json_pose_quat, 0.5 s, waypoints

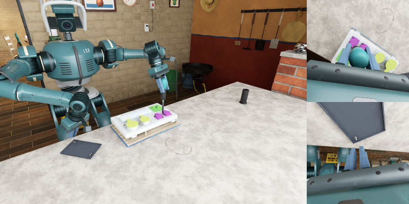R 404 -137 54, -41 -21 -89, 46 -89 0, 9. L 511 311 204, 33 13 -94, 36 -93 0, 34. Base. Camera 1163 -209 530, -74 51 -43, 57 82 -1
{"right": {"position": [0.404, -0.137, 0.054], "rotation": [0.058, 0.944, 0.228, -0.233], "gripper": 0.009}, "left": {"position": [0.511, 0.311, 0.204], "rotation": [0.033, -0.968, -0.177, -0.177], "gripper": 0.034}, "base": [0.000, 0.000, 0.000]}

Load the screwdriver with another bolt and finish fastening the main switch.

{"right": {"gripper": 0.010}, "left": {"position": [0.511, 0.311, 0.199], "rotation": [0.032, -0.968, -0.178, -0.175], "gripper": 0.000}}
